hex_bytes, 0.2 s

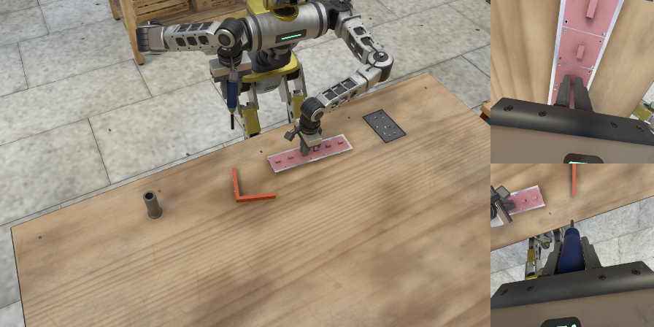R -38 815 879, 0 100 0, -94 0 -35, 32. L 215 1085 870, -1 100 0, -35 0 94, 9. Base. Camera 1876, 0 80 60, 100 0 0

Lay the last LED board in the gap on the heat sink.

800800800800800800FFF800800800800800800CDE800800800
